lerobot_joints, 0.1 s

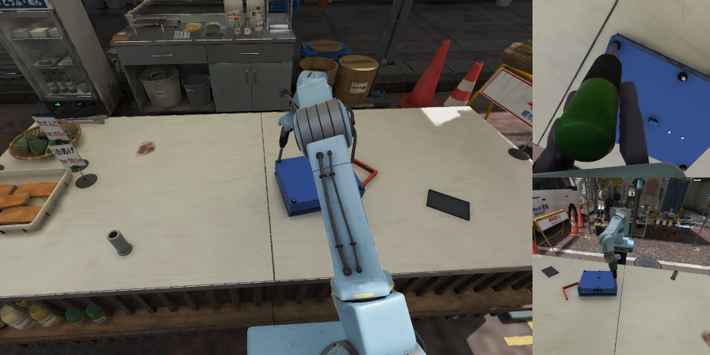R joints -10 57 -25 55 21 73 96, 778 52 264, 23 25 -94, 71 -70 -1, 31. Torso joints 573. Base. Camera 21 181 801, 69 -4 -72, -6 -100 0
{"j1.pos": -10.2, "j2.pos": 57.2, "j3.pos": -24.7, "j4.pos": 55.4, "j5.pos": 21.5, "j6.pos": 72.8, "j7.pos": 95.6, "grip.pos": 43, "t1.pos": 572.7, "forward.pos": 0.0, "left.pos": 0.0, "turn_left.pos": 0.0}

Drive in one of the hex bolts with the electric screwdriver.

{"j1.pos": -10.6, "j2.pos": 56.6, "j3.pos": -25.3, "j4.pos": 56.1, "j5.pos": 21.0, "j6.pos": 72.1, "j7.pos": 95.7, "grip.pos": 1, "t1.pos": 572.9, "forward.pos": 0.0, "left.pos": 0.0, "turn_left.pos": 0.0}
